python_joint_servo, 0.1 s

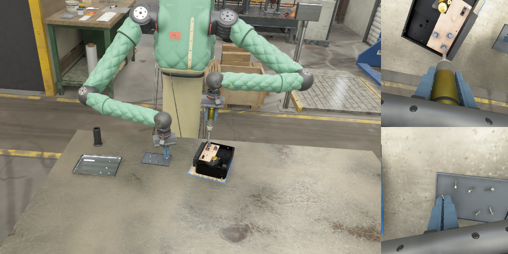R joints 41 31 -67 106 -129 89 52, 651 -29 34, 1 10 -99, 22 -97 -10, 2. L joints 57 53 -72 130 69 -95 73, 560 184 221, 0 -1 -100, 0 -100 1, 34. Torso joints 795. Base. Camera 2036 103 1041, -86 -1 -51, -5 100 5
right.servo_j([0.717, 0.538, -1.168, 1.842, -2.251, 1.553, 0.899])
right.gripper.move(0.002)
left.servo_j([0.989, 0.919, -1.252, 2.274, 1.198, -1.662, 1.277])
left.gripper.move(0.034)
torso.move(0.795)
base.move(0.000, 0.000, 0.000)

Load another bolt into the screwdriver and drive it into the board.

right.servo_j([0.690, 0.599, -1.125, 1.881, -2.153, 1.377, 0.661])
right.gripper.move(0.000)
left.servo_j([1.012, 0.903, -1.239, 2.280, 1.223, -1.693, 1.293])
left.gripper.move(0.001)
